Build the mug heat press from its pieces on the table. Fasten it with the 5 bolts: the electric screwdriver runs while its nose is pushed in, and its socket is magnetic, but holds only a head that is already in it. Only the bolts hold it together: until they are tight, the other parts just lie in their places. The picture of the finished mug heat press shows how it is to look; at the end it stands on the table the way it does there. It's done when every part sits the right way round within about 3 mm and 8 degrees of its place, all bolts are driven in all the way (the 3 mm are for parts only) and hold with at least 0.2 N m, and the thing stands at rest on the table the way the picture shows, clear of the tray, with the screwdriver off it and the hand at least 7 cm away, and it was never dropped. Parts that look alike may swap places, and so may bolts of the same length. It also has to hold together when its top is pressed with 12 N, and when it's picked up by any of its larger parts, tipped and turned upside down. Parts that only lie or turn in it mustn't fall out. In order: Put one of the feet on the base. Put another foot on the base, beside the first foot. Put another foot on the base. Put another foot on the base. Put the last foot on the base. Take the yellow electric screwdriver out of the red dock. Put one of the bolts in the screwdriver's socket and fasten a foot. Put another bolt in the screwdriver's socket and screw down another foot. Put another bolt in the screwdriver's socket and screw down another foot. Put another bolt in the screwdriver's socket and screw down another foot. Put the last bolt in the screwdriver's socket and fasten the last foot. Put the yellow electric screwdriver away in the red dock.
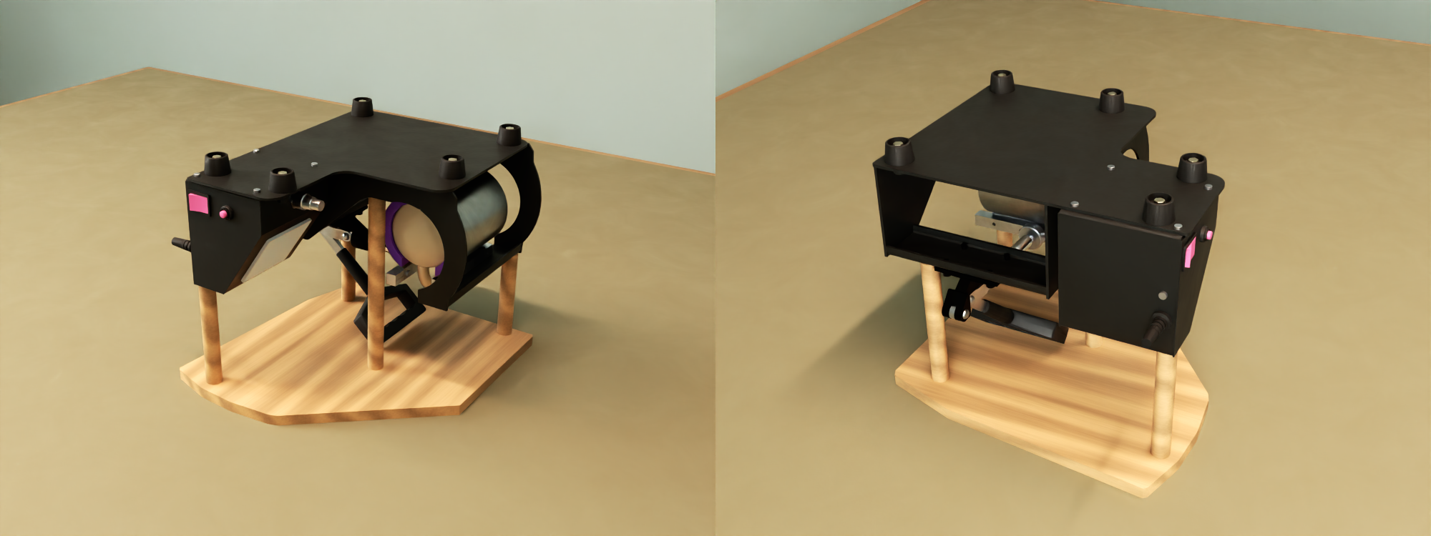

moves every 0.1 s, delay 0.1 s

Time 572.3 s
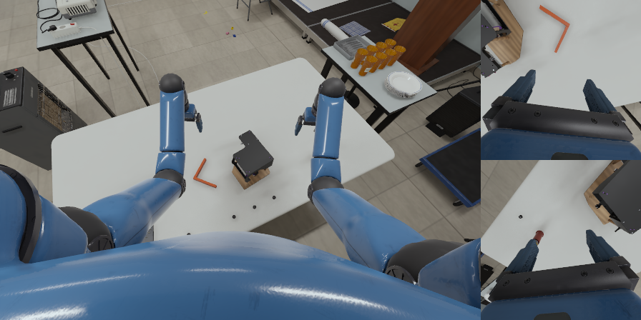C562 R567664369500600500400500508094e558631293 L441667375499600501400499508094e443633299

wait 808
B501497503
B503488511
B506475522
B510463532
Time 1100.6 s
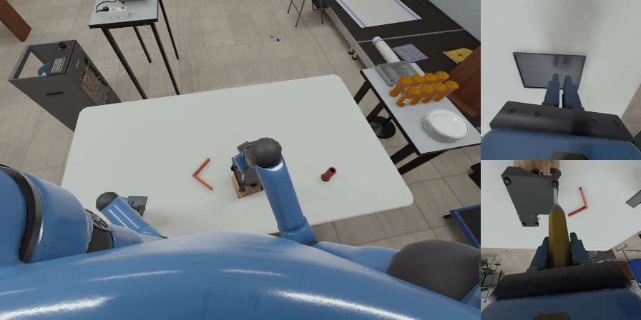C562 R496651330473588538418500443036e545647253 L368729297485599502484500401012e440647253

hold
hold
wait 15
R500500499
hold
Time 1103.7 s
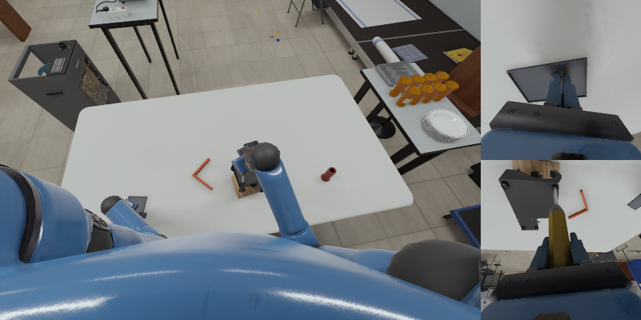C562 R496656330473588538418500443036e547647250 L369738297486599505461499408008e438647254

R500501500 L500502500
R500500499
L500500499
hold
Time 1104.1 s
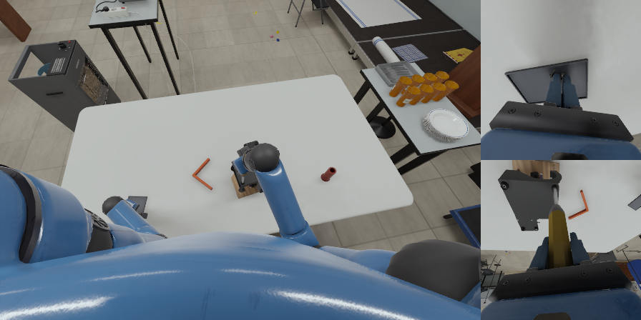C562 R496657330473588538418500443036e547647249 L368739297486599505461499408008e437647254

hold
L501500500500500499492
hold
hold
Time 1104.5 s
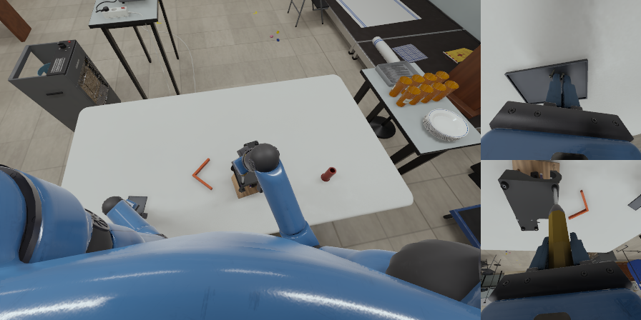C562 R496657330473588538418500443036e547647249 L369739297486599505461499408008e437647254

hold
hold
hold
hold
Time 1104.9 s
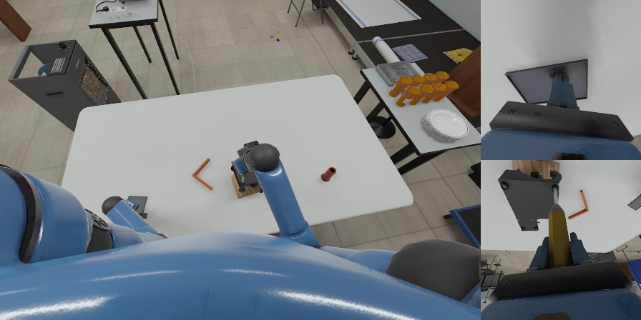C562 R496657330473588538418500443036e547647249 L369739297486599505461499408001e437647254

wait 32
R500500499
R500501499
R500503500
R500504500
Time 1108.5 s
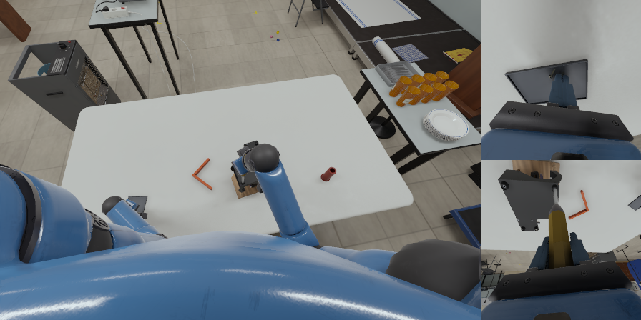C562 R496657330473588538418500443036e547647250 L369739297486599505461499408001e437647255

hold
R500503500
R500504500
hold
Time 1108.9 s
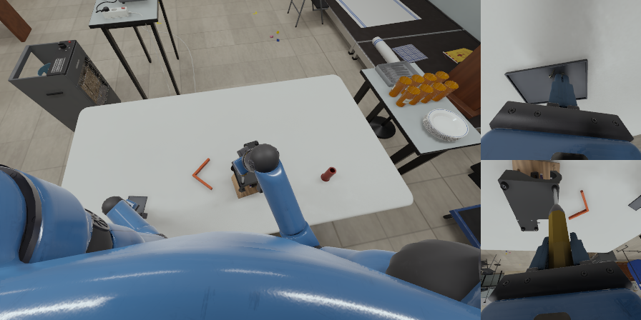C562 R496657330473588538418500443036e547647249 L369739297486599505461499408001e437647255

hold
hold
hold
hold
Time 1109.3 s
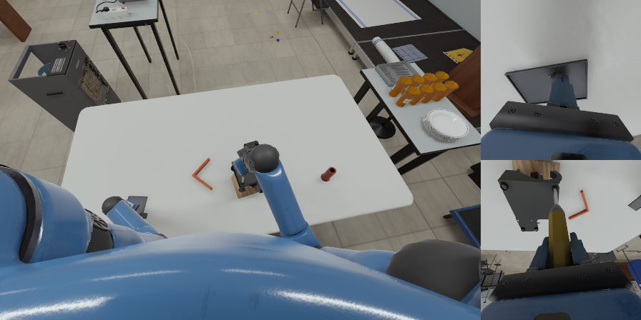C562 R496657330473588538418500443036e547647249 L369739297486599505461499408001e437647255

R500504500
R500505500
hold
R500504500
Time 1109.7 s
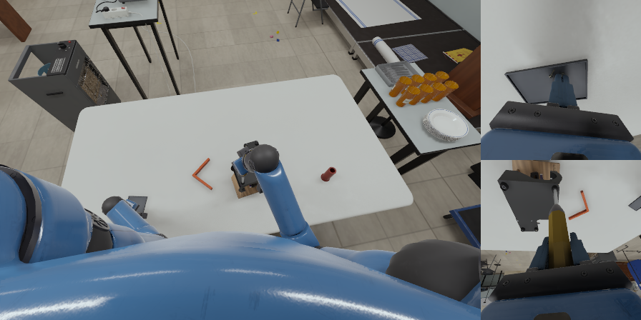C562 R496658330473588538418500443036e547647249 L369739297486599505461499408001e437647255

R500505500 L500497500
L500494500
L502490501501499499500
L505486503501498498500
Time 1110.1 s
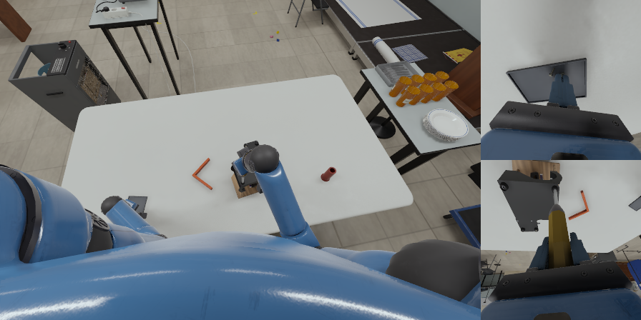C562 R496658330473588538418500443036e548647249 L369736297487599505462500408001e438647254

R500505500 L512483507501497495500
L521482510502495490500
R500505500 L531483515503492486500
R500506500 L539486520504490482500
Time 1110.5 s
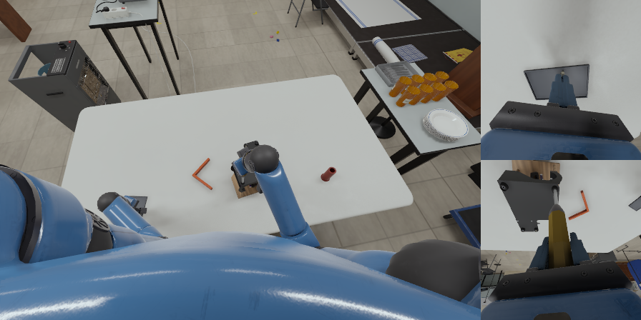C562 R496658330473588539418500443036e548647249 L378729302499600508470508405001e440647253

L545488522505489479500
L547488523505489477500
L548487523504488476500
L548485523503488476500
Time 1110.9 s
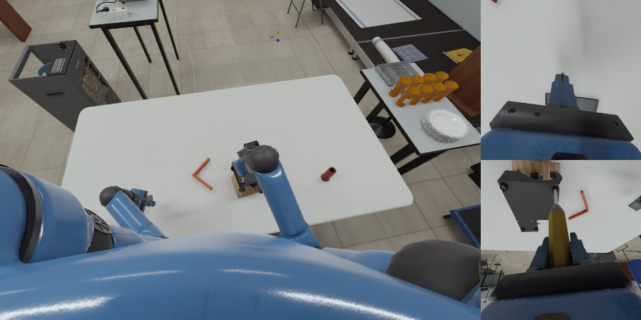C562 R496658330473588539418500443036e548647249 L398723312529594518492521403001e441647253

L549484523503489476500
L549483523503490476500
L548483522503490475500
L547483522502489475500
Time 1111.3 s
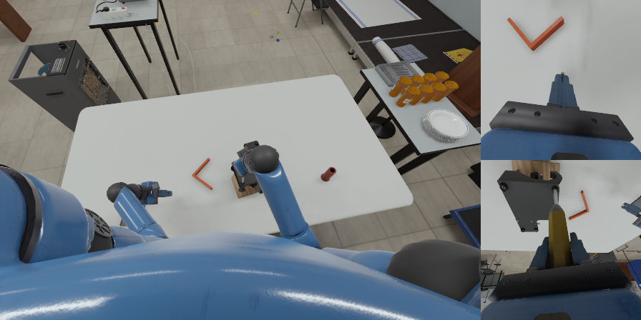C562 R496658330473588539418500443036e548647249 L419716322556578528516524404001e442648253

L546482522501490475500
L546482522501490475500
L544482522500490475500
R500505500 L542482521499491476500
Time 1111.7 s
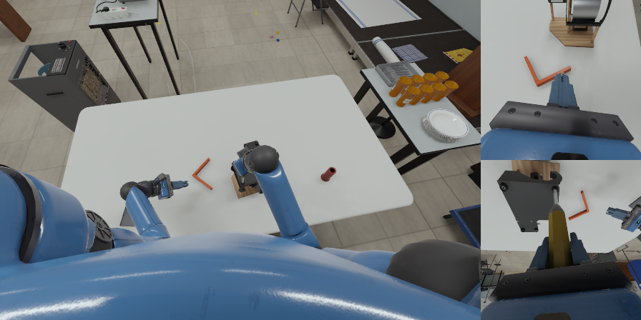C562 R496659330473588539418500443036e548647249 L439708331575553539537515408001e443648252

L537483518499492479500
L530485515499493482500
R500505500 L521489511499495487500
L513493508500497491500
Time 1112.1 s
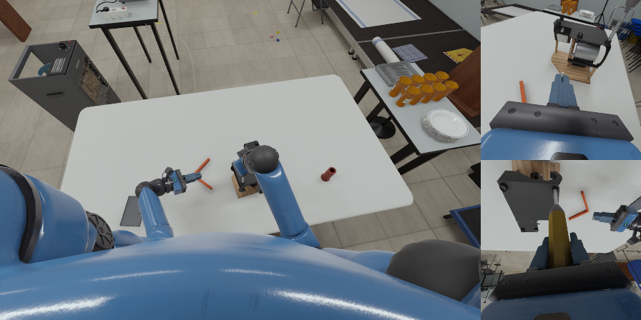C562 R496659330473588539418500443036e548647249 L452702338582533546548502412001e443648252

R500505500 L507497504500498495500
L502499502
R500505500
hold
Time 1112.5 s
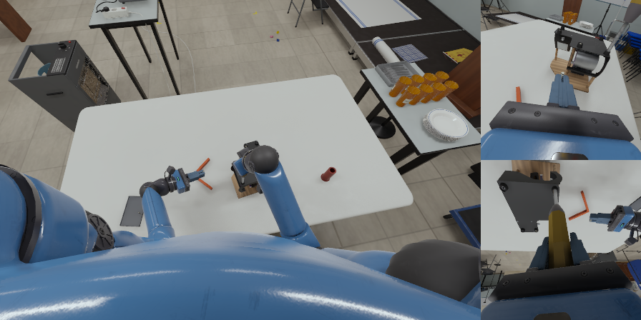C562 R496659330473588539418500443036e548647249 L454701339583529548550500413001e444648252

R500505500
hold
R500505500
hold
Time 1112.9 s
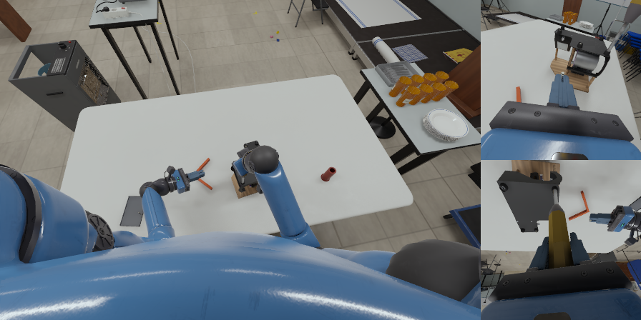C562 R496659330473588539418500443036e548647249 L454701339583529548550500413001e444648252

R500506500
hold
hold
hold
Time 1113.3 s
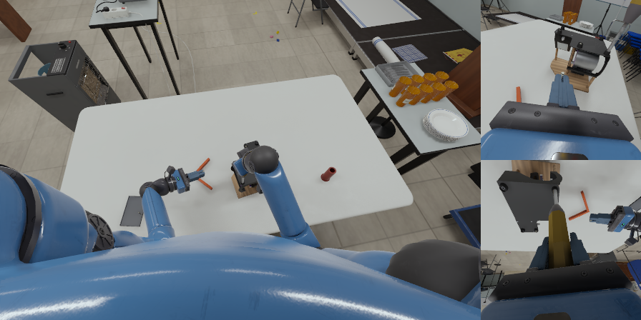C562 R496659330473588539418500443036e548647249 L454701339583529548550500413001e444648252

hold
hold
hold
hold
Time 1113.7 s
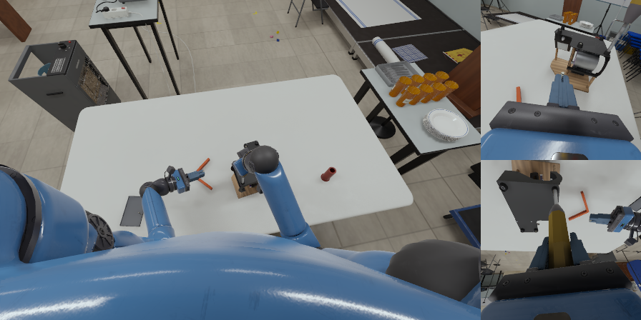C562 R496659330473588538418500443036e548647249 L454701339583529548550500413001e444648252

hold
R500504500
R500503500
R500500500
R500498500
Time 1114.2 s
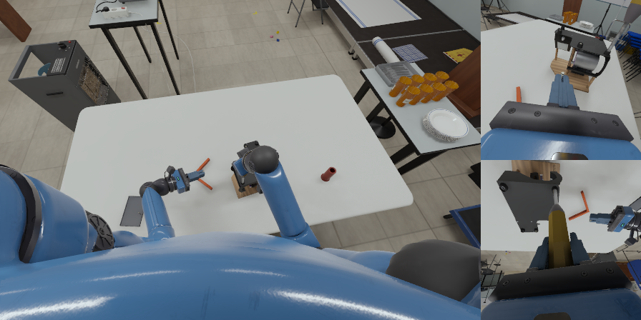C562 R496659330473588538418500443036e548647249 L454701339583529548550500413001e444648251

R500495499
R500491499
R500486499
R500484499 L500499499
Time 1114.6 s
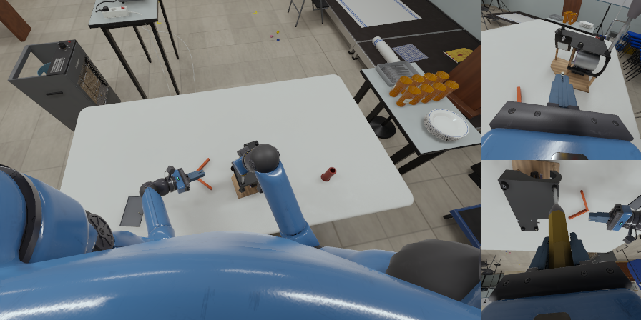C562 R496655330473588538418500443036e547647250 L454701339583529548550500413001e444648251

R500487499
R500491500
R500495500
hold
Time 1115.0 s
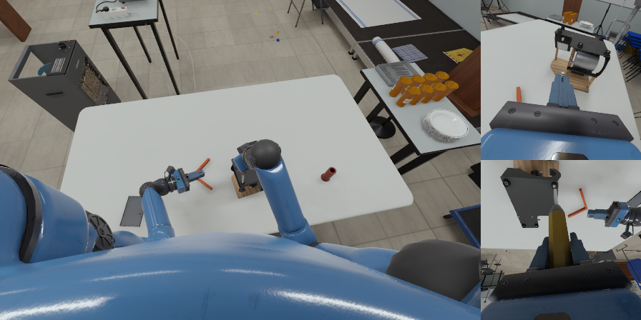C562 R496652330473588538418500443036e546647252 L454701339583529548550500413001e444648251

hold
hold
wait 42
R498498500
R494497502500498500500
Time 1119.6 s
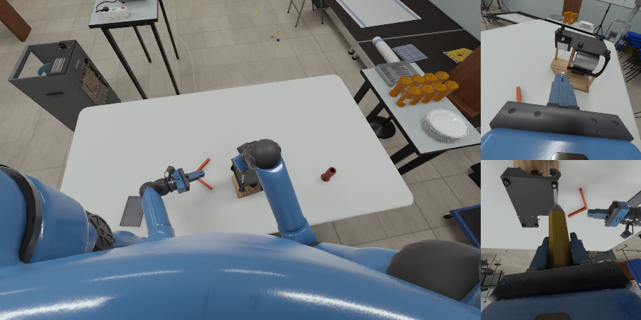C562 R496652330473588538418500443036e545647252 L454701339583529548550500413001e444648251

R487497504500496500500
R478497506501493500500
R469497508501490500500
R462496509500488500500
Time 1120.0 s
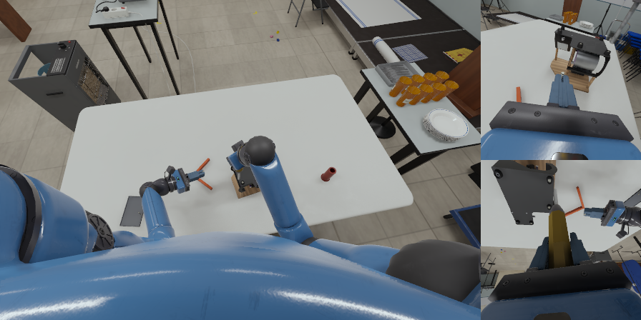C562 R488651332470588537423500437036e541645257 L454701339583529548550500413001e444648251

R457498511500486500500
R454500512500486500500
R454501512500487500500
R456500510500487500500
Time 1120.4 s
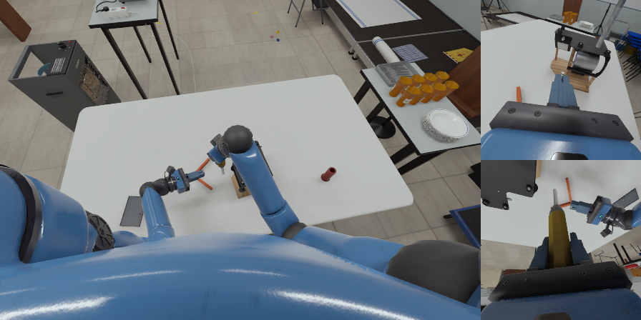C562 R469651337464588530437500422036e531641267 L454701339583529548550500413001e444648251

R460501508500488500500
R467502507500490500500
R476502505500492500500
R485500503500495500500
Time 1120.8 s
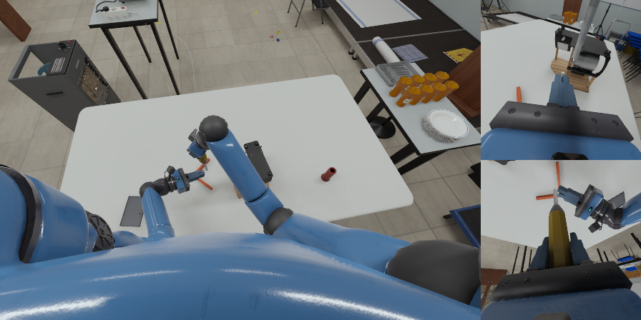C562 R452653341460589523451500413036e523636274 L454701339583529548550500413001e444648251

R493499501
R498499500
hold
hold
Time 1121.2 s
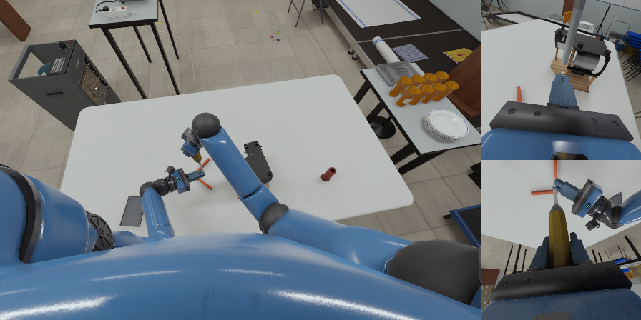C562 R449653341459589522453500412036e522635275 L454701339583529548550500413001e444648251

hold
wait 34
L500498500
L500497500
L500495500
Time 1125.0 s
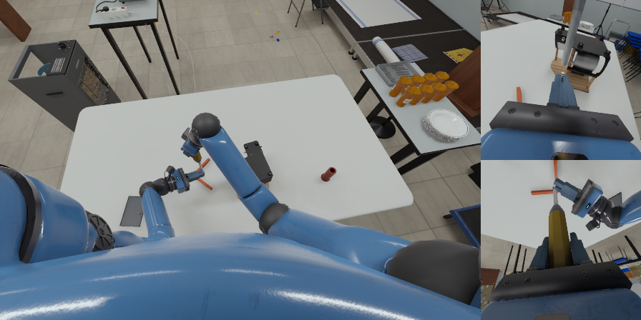C562 R449653341459589522453500412036e522635275 L454701339583529548550500413001e444648251

L499493500
L499492500
L499491500
L499492500
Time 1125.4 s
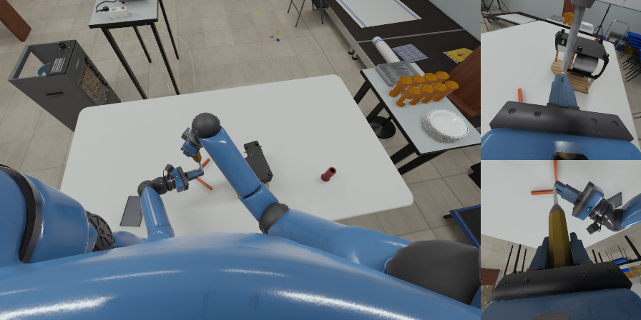C562 R449653341459589522453500412036e522635275 L454697339583529548550500413001e444648250

L499494500
L500496500
L500497500500501500500
L500498500500502500500
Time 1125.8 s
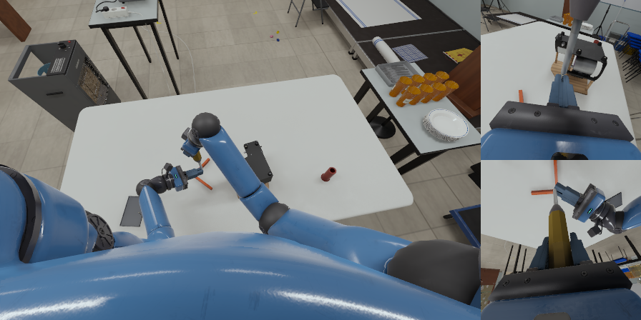C562 R449653341459589522453500412036e522635275 L453696339583529547549500413001e445648250

L500498500500503500500
L500498499501504500500
L500499499501504500500
L500499500500504500500
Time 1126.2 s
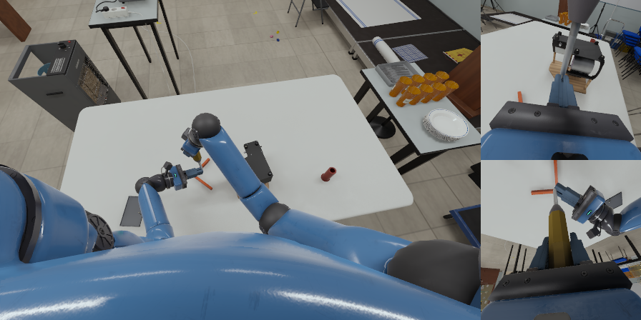C562 R449653341459589522453500412036e522635275 L453695339586529543545501410001e443647252

L501499500500504500500
hold
R500499499499499500500 L500499499500502500500
hold
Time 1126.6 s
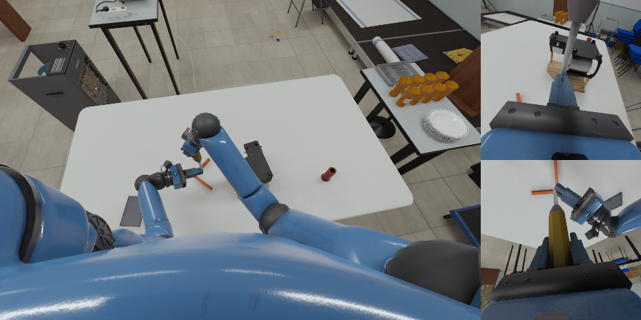C562 R449653341459589521454500411036e522635275 L454695339587529539541501409001e442647254

hold
L501499500
L501499500
hold
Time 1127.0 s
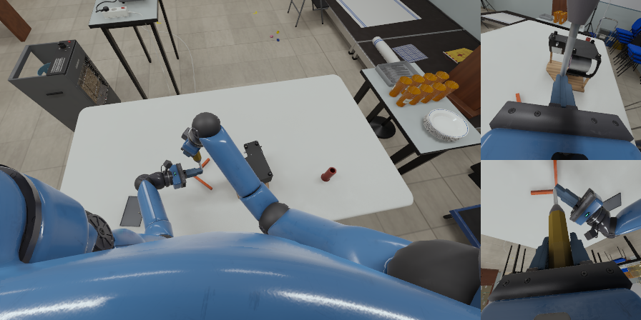C562 R449653341459589521454500411036e522635275 L454695339587529539540501408000e442647254

hold
hold
hold
hold
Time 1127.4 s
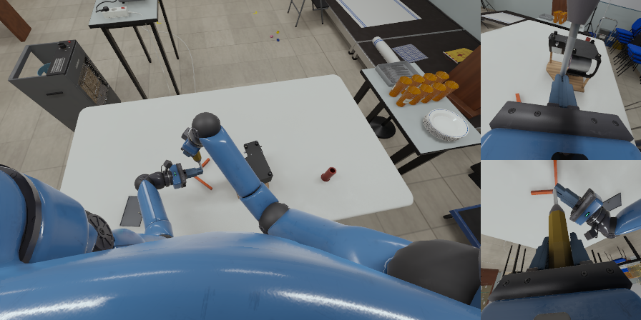C562 R449653341459589521454500411036e522635275 L454695339587529539540501408001e442647254

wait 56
L500500500500500500514
L500500500500500500512
hold
hold
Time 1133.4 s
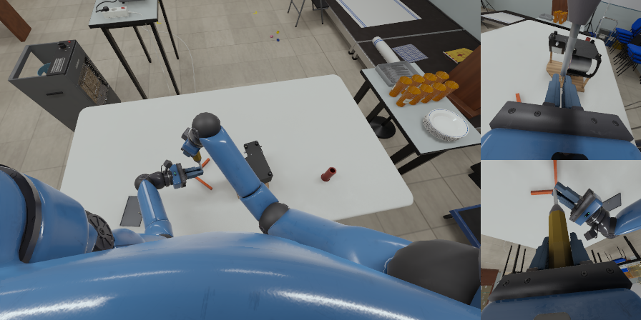C562 R449653341459589521454500411036e522635275 L454695339587529539540501408013e442647254

R501497501 L499500499
R502495502500501500500 L496501497
R505493503500502500500 L491503495498499500500
R512492507500503500500 L483507493494496502500
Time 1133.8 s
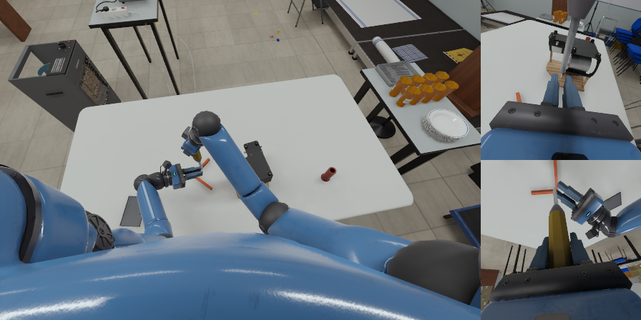C562 R450652342459589521453500412036e522635276 L452696338587530539541500409013e441647254

R520492512500504499500 L475511490490493504500
R528492518500506499500 L466515486485490506500
R534491522500508500500 L460518483481487507500
R539492524499509500500 L456520481477483509500
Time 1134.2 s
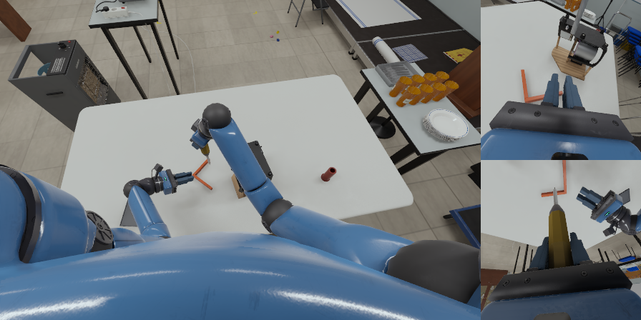C562 R461649350462589525445500416036e525635278 L437702332578545543554485418013e442647252

R542494525500510500500 L454521479474480511500
R543495526500511500500 L452520477473479511500
R543497526500511499500 L451519476474479511500
R543497527500510499500 L452519476475478512500
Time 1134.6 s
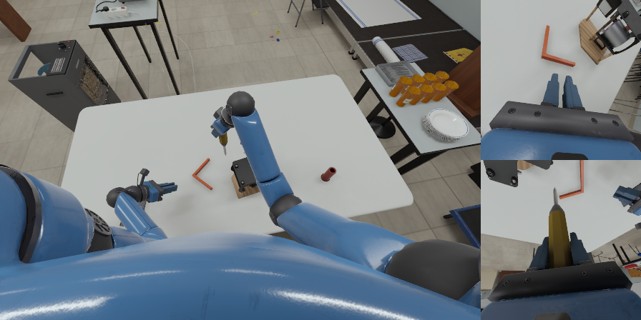C562 R480647362466589530433499426036e531635282 L416711322556572541579468448013e444648250

R544498526500510500500 L453518477476478513503
R545499526501511500500 L453516477477478513500
R544501525501511500500 L453514476478477513500
R541502521500510500500 L452513474479476514496
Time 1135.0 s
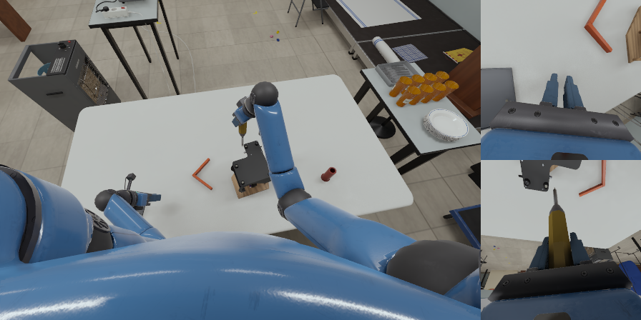C562 R499647374471589536422499438036e538634286 L396718311530591528596472489016e443648251

R535504517500508500500 L453513474480476514500
R526504514501506500500 L457514475481478513500
R517504509501504500500 L464515478484481512506
R509503504500503499500 L473513483489486510500
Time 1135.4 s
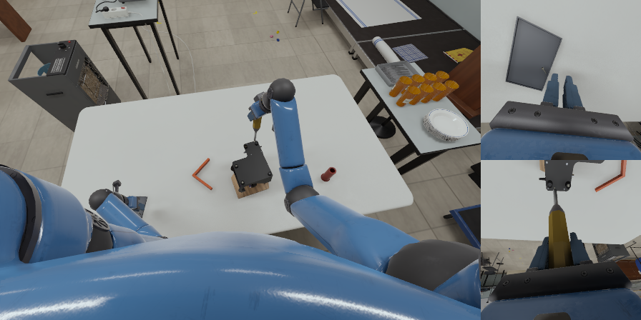C562 R511650380474589539416499445036e542634288 L378724301506600507596492526012e439647253

R504502501 L483511488493491507500
L491508494496495504500
R501499499 L497505497498498502500
hold
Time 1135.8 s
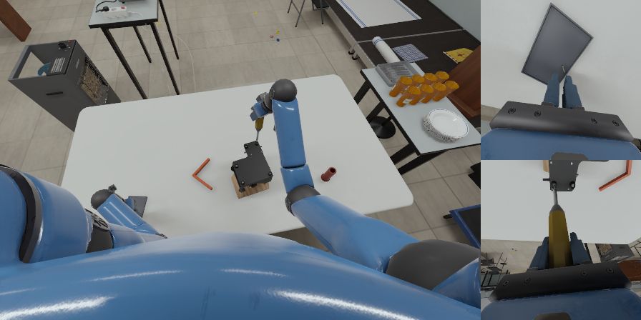C562 R512651381476589539415500447036e542634288 L373728297499600500594501535012e437647254

hold
L500500500
hold
hold
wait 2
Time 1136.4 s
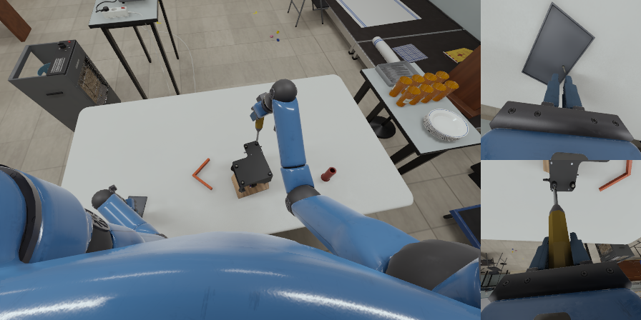C562 R512651381475589539416500446036e542634288 L373728297499600500594501535012e437647254

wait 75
L500500500500500500496
R500499499 L501503501500501500500
R500500500 L502507503500501500494
R500502500 L502510505500501500500
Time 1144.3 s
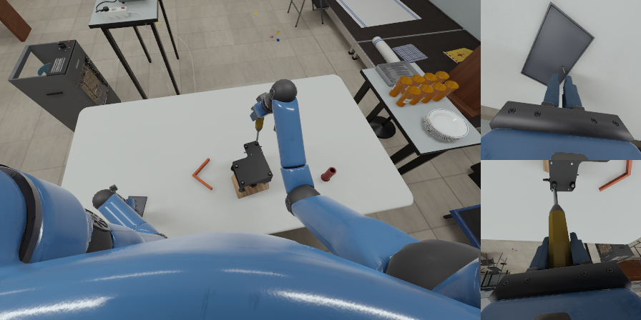C562 R512651381475589539416500446036e542634288 L373730298499600500594501534005e437647255

R500504500 L501512506500502500494
R500504499 L501512505
R501503499 L501511503501501500500
R501502499 L501510501
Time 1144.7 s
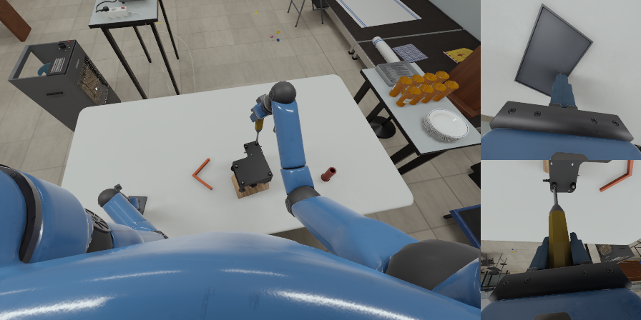C562 R512653381475589539416500446036e542634287 L374735300499600500595501532000e435647257

R501502499 L501508500
R500502499 L500505500
R500502499 L500502500
R500502500 L499501499
